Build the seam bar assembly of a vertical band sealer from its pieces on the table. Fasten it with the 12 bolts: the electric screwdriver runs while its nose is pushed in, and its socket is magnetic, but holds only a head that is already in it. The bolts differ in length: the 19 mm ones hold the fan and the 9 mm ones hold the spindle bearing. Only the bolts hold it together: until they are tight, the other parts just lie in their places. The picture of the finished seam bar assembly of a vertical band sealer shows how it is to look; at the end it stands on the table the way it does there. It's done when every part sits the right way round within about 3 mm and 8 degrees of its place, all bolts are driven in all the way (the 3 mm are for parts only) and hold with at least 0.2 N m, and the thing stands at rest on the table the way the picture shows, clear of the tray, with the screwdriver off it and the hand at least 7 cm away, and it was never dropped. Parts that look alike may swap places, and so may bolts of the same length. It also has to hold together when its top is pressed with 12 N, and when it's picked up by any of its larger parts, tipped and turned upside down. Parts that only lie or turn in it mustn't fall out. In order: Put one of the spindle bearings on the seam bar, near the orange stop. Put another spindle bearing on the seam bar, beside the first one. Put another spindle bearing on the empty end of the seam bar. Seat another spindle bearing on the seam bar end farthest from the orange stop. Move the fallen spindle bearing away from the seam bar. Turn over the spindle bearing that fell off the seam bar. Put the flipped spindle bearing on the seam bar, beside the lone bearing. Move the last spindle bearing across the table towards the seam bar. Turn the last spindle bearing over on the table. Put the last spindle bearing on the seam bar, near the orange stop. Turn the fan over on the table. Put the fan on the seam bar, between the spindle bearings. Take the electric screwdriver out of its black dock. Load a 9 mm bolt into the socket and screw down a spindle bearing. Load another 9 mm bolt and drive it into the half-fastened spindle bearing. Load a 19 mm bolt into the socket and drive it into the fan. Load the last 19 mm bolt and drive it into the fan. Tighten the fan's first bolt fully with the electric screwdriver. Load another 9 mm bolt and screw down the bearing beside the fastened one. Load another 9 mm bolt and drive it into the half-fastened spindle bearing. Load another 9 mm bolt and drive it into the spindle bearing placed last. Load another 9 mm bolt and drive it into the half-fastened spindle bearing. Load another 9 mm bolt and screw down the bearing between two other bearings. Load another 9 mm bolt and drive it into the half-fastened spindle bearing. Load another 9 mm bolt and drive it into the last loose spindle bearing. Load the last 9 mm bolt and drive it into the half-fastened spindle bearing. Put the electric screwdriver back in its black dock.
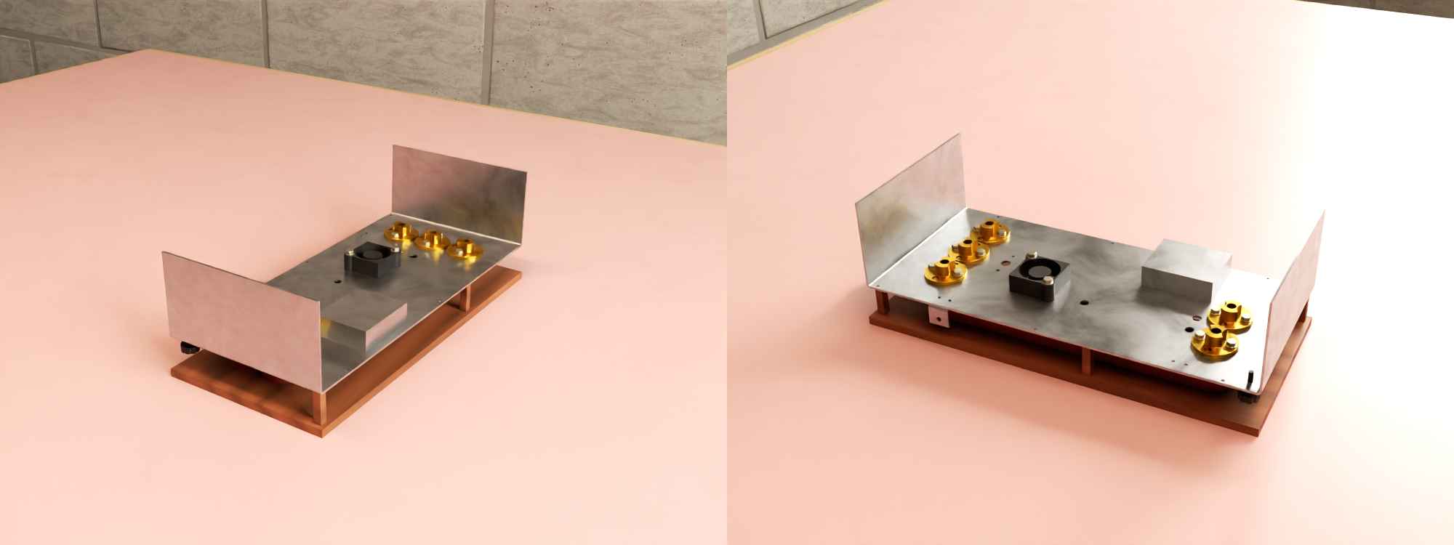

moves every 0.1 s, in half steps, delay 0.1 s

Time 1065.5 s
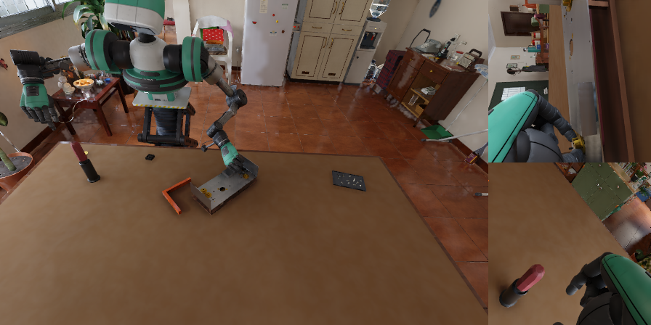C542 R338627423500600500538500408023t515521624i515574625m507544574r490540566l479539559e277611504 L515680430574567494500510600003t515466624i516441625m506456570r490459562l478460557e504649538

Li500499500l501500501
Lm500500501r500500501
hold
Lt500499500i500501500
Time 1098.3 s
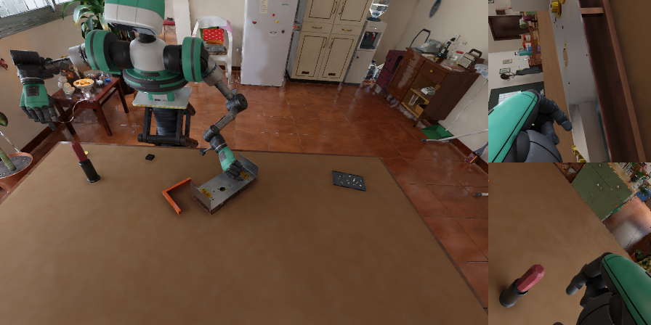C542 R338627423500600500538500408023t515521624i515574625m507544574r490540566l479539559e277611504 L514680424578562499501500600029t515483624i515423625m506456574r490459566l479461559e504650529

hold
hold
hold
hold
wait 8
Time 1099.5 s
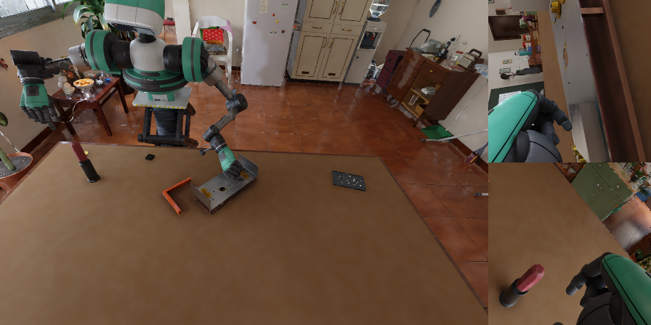C542 R338627423500600500538500408023t515521624i515574625m507544574r490540566l479539559e277611504 L514680424578562499501500600029t515483624i515423625m506456574r490459566l479461559e504650529

hold
hold
hold
hold
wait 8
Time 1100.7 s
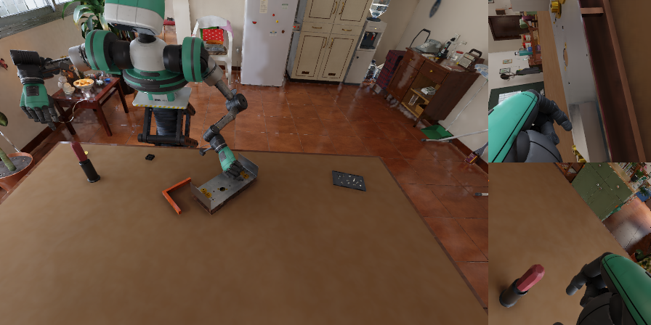C542 R338627423500600500538500408023t515521624i515574625m507544574r490540566l479539559e277611504 L514680424578562499501500600029t515483624i515423625m506456574r490459566l479461559e504650529

hold
hold
hold
hold
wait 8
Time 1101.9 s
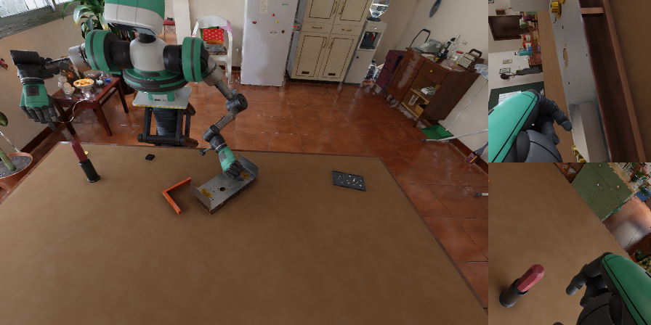C542 R338627423500600500538500408023t515521624i515574625m507544574r490540566l479539559e277611504 L514680424578562499501500600029t515483624i515423625m506456574r490459566l479461559e504650529

hold
hold
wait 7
L502498501
L502496504
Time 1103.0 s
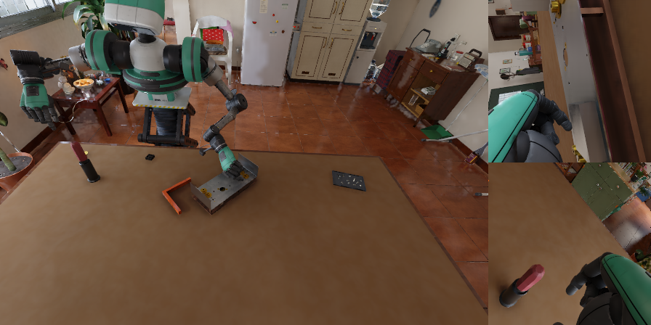C542 R338627423500600500538500408023t515521624i515574625m507544574r490540566l479539559e277611504 L514680424578562499501500600029t515483624i515423625m506456574r490459566l479461559e504650529

L502492504
L501490503
L501486503
L500486500500502500500t500503500i500497500
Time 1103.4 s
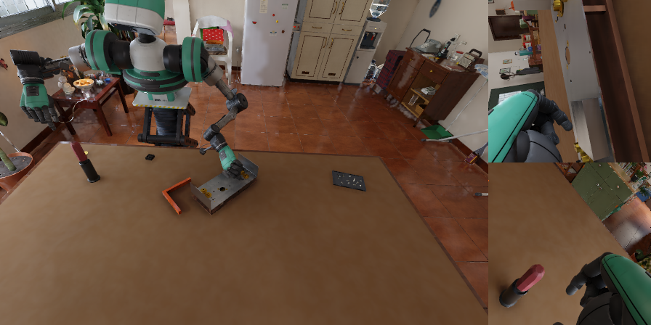C542 R338627423500600500538500408023t515521624i515574625m507544574r490540566l479539559e277611504 L515678424578562499501500600028t515483624i515423625m506456574r490459566l479461559e505650529

L498490499500516500500
L495498497500530500500t500503500i500497500
L494500498500538500500t500504500i500497500
L495500497500538500500t500503500
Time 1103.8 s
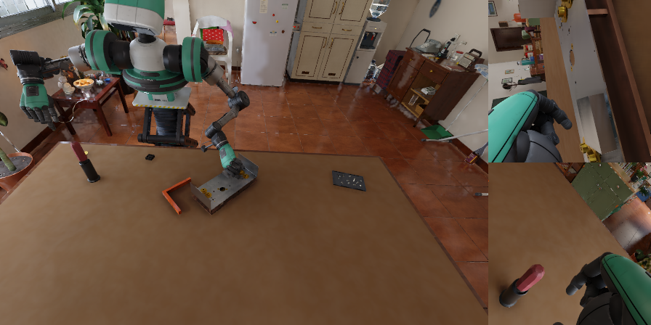C542 R338627423500600500538500408023t515521624i515574625m507544574r490540566l479539559e277611504 L514677424578562491511500599032t515486624i515420625m506456574r490459566l479461559e508647532

L495498497500538500500t500505500i500495500
L495498497500538500500t500502500i500497500
L496500499500534500500t500505500i500495500
L497504501500528500500i500497500
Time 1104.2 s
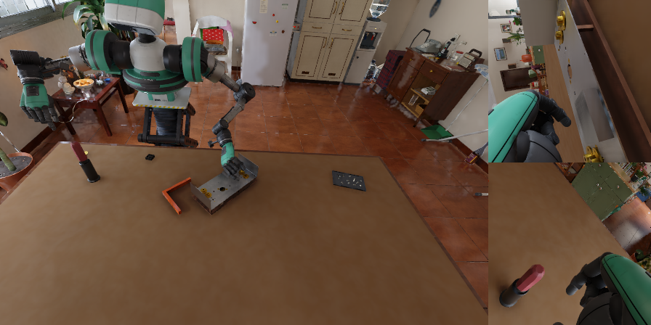C542 R338627423500600500538500408023t515521624i515574625m507544574r490540566l479539559e277611504 L513677422574562473534500594039t515490624i515416625m506456574r490459566l479461559e515637538

L499510502500518500500
L499514502
L502516501
L502512501
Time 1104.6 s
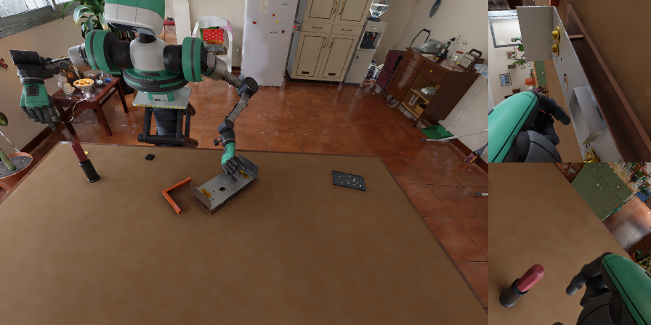C542 R338627423500600500538500408023t515521624i515574625m507544574r490540566l479539559e277611504 L512678422568562461549500587044t515494624i515413625m506456574r490459566l479461559e517632541

L502508501
hold
hold
hold
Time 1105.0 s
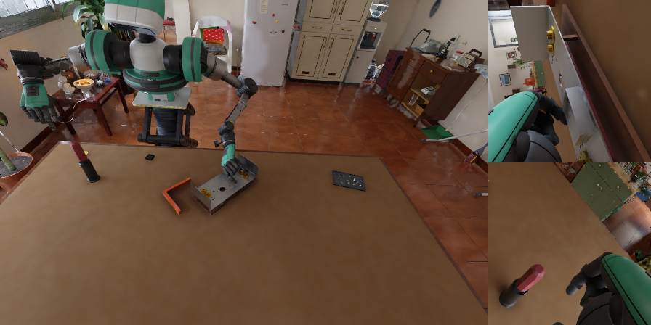C542 R338627423500600500538500408023t515521624i515574625m507544574r490540566l479539559e277611504 L512680422568562461549500587044t515494624i515413625m506456574r490459566l479461559e517633541

hold
hold
hold
hold
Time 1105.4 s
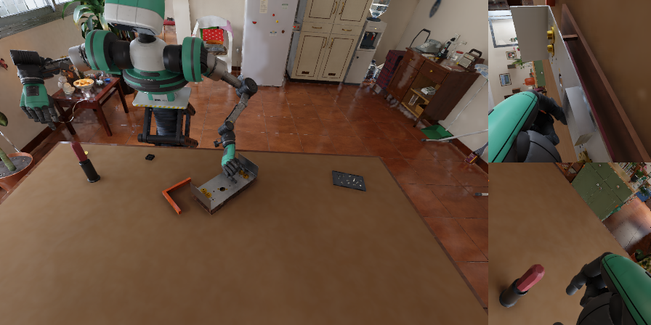C542 R338627423500600500538500408023t515521624i515574625m507544574r490540566l479539559e277611504 L512680422568562461549500587044t515494624i515413625m506456574r490459566l479461559e517633541

hold
hold
hold
hold
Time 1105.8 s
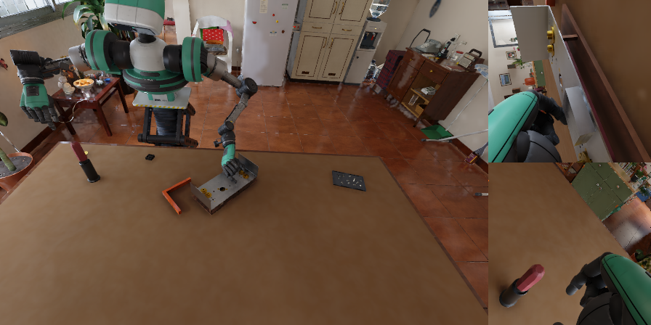C542 R338627423500600500538500408023t515521624i515574625m507544574r490540566l479539559e277611504 L512680422568562461549500587045t515494624i515413625m506456574r490459566l479461559e517633541

hold
hold
hold
hold
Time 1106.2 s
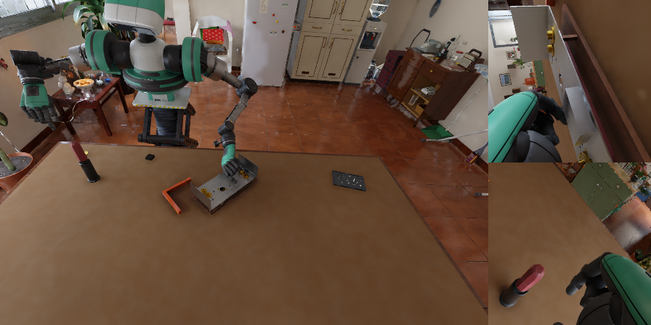C542 R338627423500600500538500408023t515521624i515574625m507544574r490540566l479539559e277611504 L512680422568562461549500587045t514494624i515413625m506456574r490459566l479461559e517633541

hold
hold
hold
hold
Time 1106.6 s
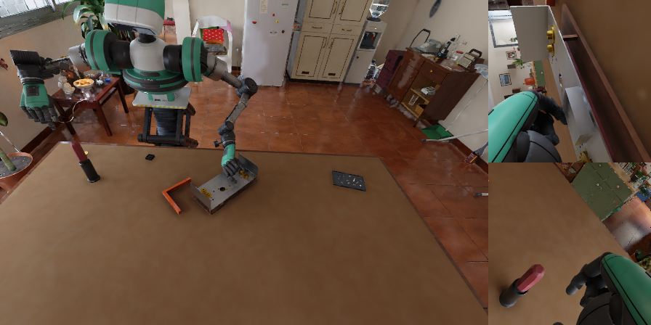C542 R338627423500600500538500408023t515521624i515574625m507544574r490540566l479539559e277611504 L512680422568562461549500587045t514494624i515413625m506456574r490459566l479461559e517633541

hold
hold
hold
hold
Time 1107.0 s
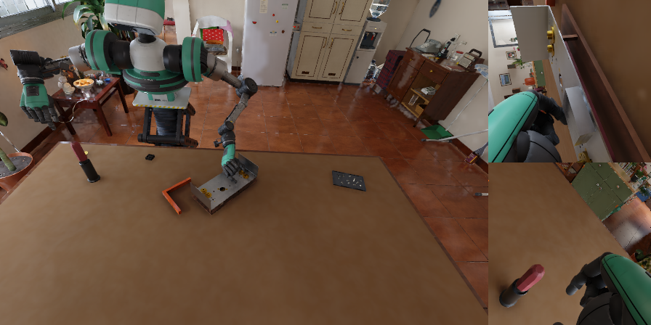C542 R338627423500600500538500408023t515521624i515574625m507544574r490540566l479539559e277611504 L512680422568562461549500587045t514494624i515413625m506456574r490459566l479461559e517633541

hold
hold
hold
hold
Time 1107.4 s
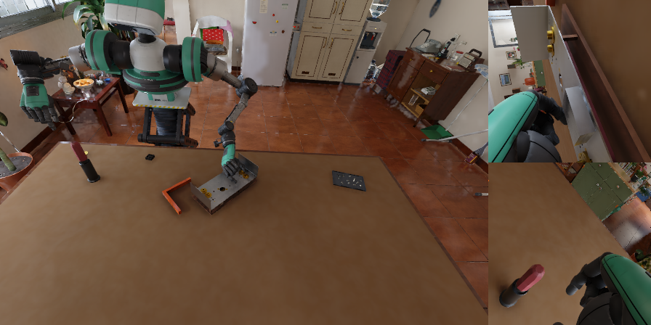C542 R338627423500600500538500408023t515521624i515574625m507544574r490540566l479539559e277611504 L512680422568562461549500587045t514494624i515413625m506456574r490459566l479461559e517633541

hold
hold
hold
hold
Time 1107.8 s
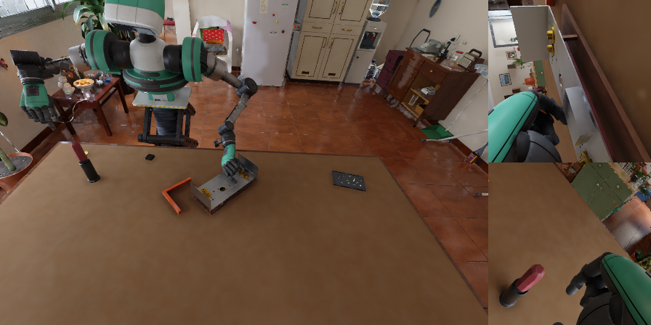C542 R338627423500600500538500408023t515521624i515574625m507544574r490540566l479539559e277611504 L512680422568562461549500587045t514494624i515413625m506456574r490459566l479461559e517633541

hold
hold
hold
hold
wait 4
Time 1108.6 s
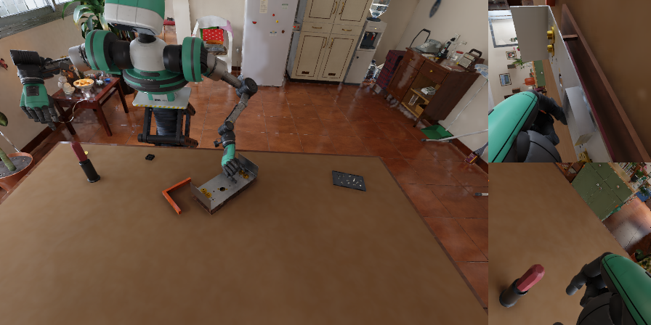C542 R338627423500600500538500408023t515521624i515574625m507544574r490540566l479539559e277611504 L512680422568562461549500587045t514494624i515413625m506456574r490459566l479461559e517633541

hold
hold
hold
hold
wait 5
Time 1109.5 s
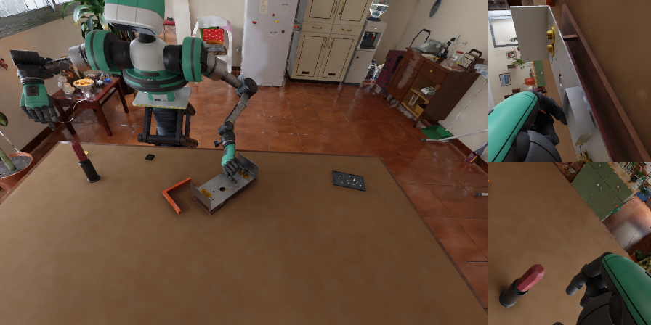C542 R338627423500600500538500408023t515521624i515574625m507544574r490540566l479539559e277611504 L512680422568562461549500587045t514494624i515413625m506456574r490459566l479461559e517633541

hold
hold
hold
hold
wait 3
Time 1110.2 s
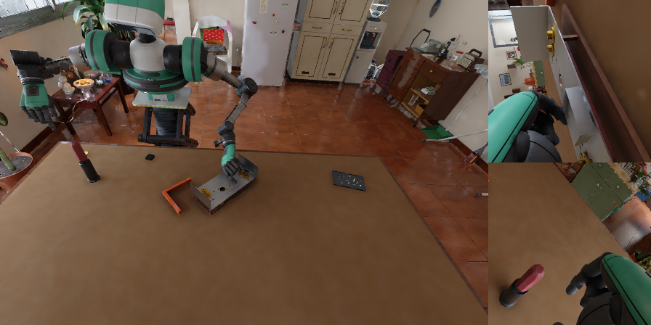C542 R338627423500600500538500408023t515521624i515574625m507544574r490540566l479539559e277611504 L512680422568562461549500587045t514494624i515413625m506456574r490459566l479461559e517633541

hold
hold
hold
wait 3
L498498499
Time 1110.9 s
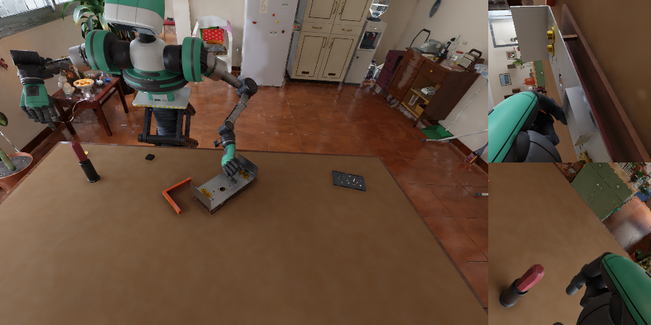C542 R338627423500600500538500408023t515521624i515574625m507544574r490540566l479539559e277611504 L512680422568562461549500587045t514494624i515413625m506456574r490459566l479461559e517633541

Le504494498
L496498499
hold
L496500499
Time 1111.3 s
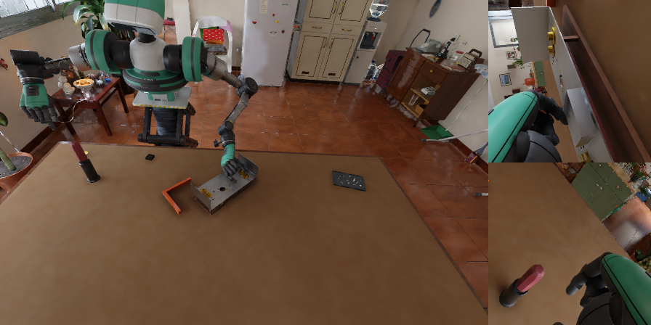C542 R338626423500600500538500408023t515521624i515574625m507544574r490540566l479539559e277611504 L512680422568562461549500587045t514494624i515413625m506456574r490459566l479461559e517633540

L497498498
hold
L498498499
hold
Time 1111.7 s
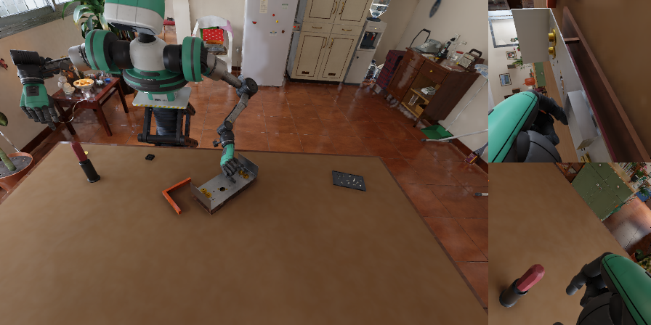C542 R338627423500600500538500408023t515521624i515574625m507544574r490540566l479539559e277611504 L511680422568562461549500587045t514494624i515413625m506456574r490459566l479461559e517633540

hold
hold
hold
hold
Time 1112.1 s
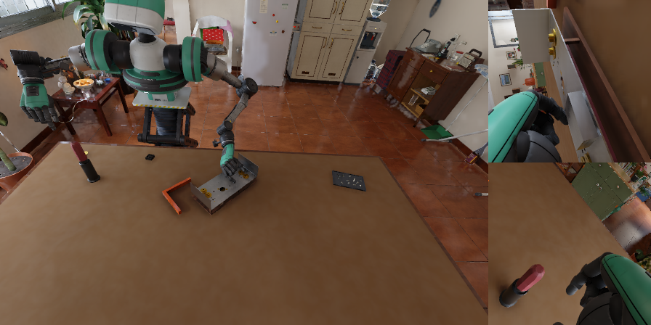C542 R338627423500600500538500408023t515521624i515574625m507544574r490540566l479539559e277611504 L511680422568562461549500587045t514494624i515413625m506456574r490459566l479461559e517633540

hold
hold
hold
hold
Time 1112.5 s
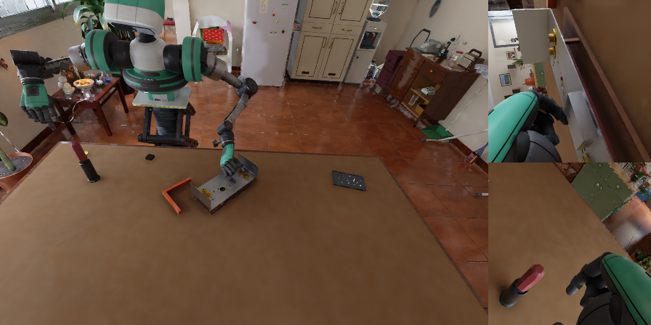C542 R338627423500600500538500408023t515521624i515574625m507544574r490540566l479539559e277611504 L511680422568562461549500587045t514494624i515413625m506456574r490459566l479461559e517633540

hold
hold
hold
hold
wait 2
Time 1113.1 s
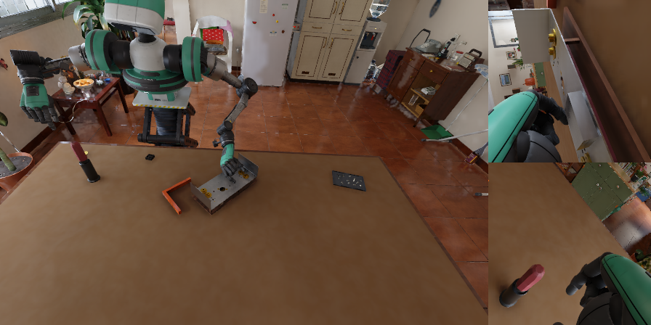C542 R338627423500600500538500408023t515521624i515574625m507544574r490540566l479539559e277611504 L511680422568562461549500587045t514494624i515413625m506456574r490459566l479461559e517633540

hold
hold
hold
hold
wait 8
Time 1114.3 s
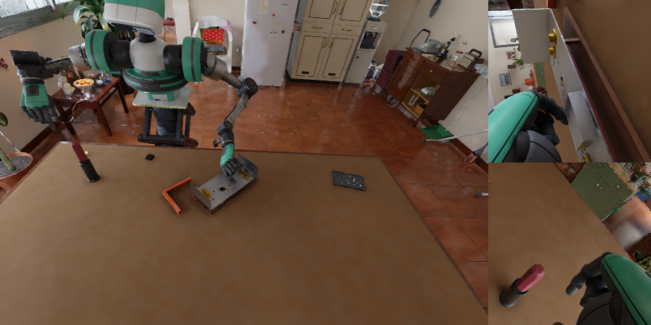C542 R338627423500600500538500408023t515521624i515574625m507544574r490540566l479539559e277611504 L511680422568562461549500587045t514494624i515413625m506456574r490459566l479461559e517633540

hold
hold
hold
hold
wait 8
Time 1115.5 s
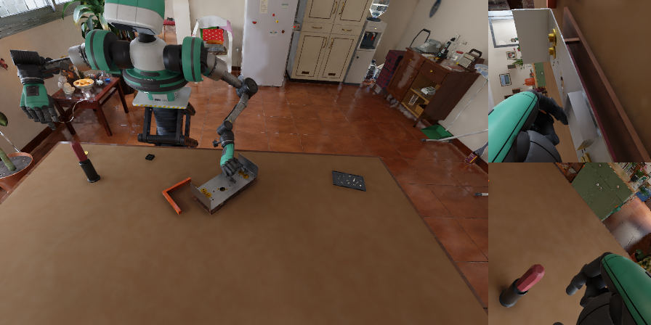C542 R338627423500600500538500408023t515521624i515574625m507544574r490540566l479539559e277611504 L511680422568562461549500587045t514494624i515413625m506456574r490459566l479461559e517633540

hold
hold
hold
hold
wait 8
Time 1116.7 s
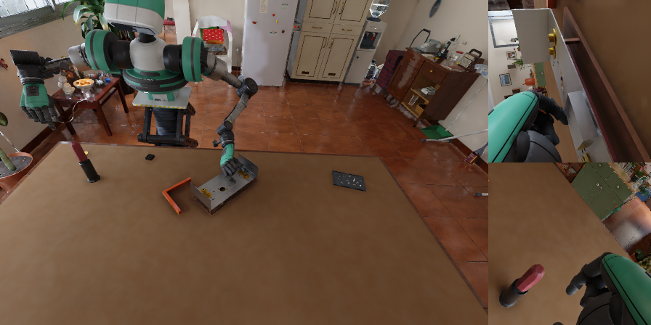C542 R338627423500600500538500408023t515521624i515574625m507544574r490540566l479539559e277611504 L511680422568562461549500587045t514494624i515413625m506456574r490459566l479461559e517633540

hold
hold
hold
hold
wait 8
